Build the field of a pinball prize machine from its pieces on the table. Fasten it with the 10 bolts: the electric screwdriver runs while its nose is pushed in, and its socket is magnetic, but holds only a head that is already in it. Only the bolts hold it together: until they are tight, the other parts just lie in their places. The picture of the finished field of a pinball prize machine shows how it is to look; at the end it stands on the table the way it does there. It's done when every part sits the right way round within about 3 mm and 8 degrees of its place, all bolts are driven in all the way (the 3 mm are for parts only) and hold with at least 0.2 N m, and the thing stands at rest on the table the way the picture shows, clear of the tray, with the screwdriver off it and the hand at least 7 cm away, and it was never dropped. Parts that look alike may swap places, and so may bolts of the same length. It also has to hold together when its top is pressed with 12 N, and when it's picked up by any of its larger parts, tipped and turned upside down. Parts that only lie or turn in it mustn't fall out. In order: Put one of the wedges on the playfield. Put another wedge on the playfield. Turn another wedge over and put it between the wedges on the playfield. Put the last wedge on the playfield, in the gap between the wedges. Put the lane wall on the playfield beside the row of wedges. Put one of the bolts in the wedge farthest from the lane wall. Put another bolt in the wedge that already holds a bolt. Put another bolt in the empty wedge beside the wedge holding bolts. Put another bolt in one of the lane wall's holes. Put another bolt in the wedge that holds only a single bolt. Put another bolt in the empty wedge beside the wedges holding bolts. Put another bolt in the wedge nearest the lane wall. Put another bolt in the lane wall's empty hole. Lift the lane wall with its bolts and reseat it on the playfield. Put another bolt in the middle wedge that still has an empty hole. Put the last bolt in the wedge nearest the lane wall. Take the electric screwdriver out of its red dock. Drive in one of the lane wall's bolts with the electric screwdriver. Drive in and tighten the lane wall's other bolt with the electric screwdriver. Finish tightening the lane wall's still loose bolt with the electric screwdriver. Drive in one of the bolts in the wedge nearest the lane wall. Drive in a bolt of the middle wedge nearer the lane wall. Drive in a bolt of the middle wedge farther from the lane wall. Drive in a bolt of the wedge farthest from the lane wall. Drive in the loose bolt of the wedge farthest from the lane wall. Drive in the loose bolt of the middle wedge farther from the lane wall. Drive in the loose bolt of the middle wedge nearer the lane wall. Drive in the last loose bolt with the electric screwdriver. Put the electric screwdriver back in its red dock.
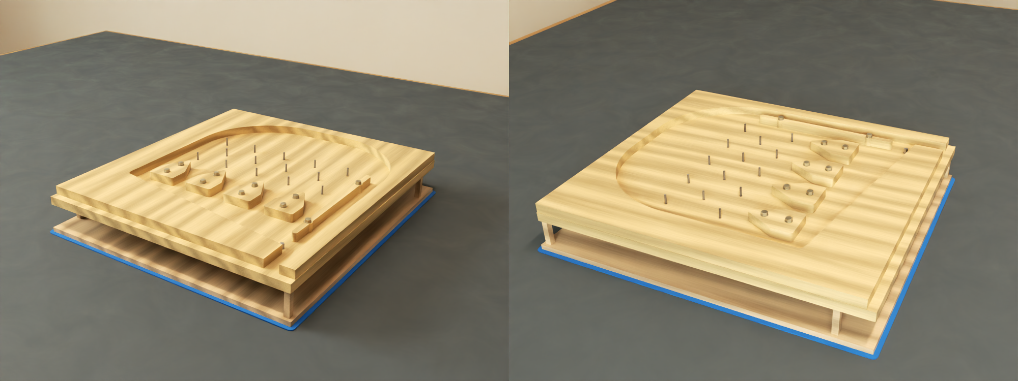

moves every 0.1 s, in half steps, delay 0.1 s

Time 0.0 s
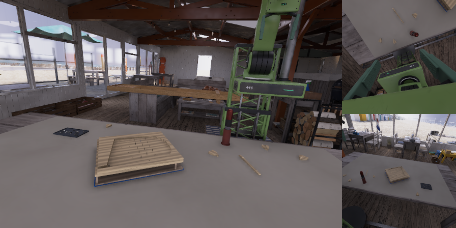C516 R611467441500600500406500533104e636315510

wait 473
B500498501
B500494505
B500487510
B500480516
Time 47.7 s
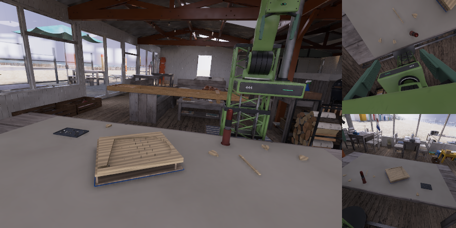C516 R610467441500600500405500533104e635315510

B500473522
B499466527
B498460532
B497454537
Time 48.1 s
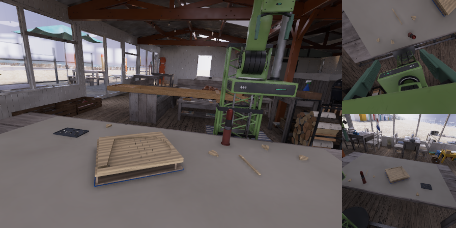C516 R605467442500600500403500526104e626315512

B495448541
B493443544
B491439547
B488435550
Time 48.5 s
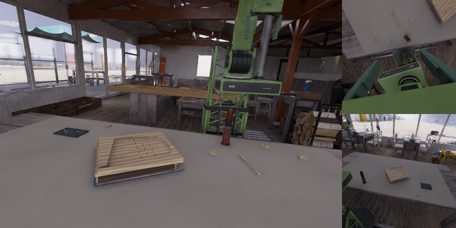C516 R594467444500600500401500514104e608315516

B485433552
B482431554
B479430555
B476430556
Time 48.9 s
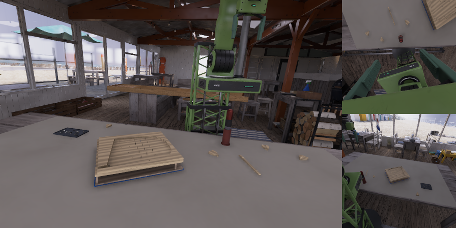C516 R581467450499600500400499498104e583315523

B473432556
B470434555
B469437553
B468441551
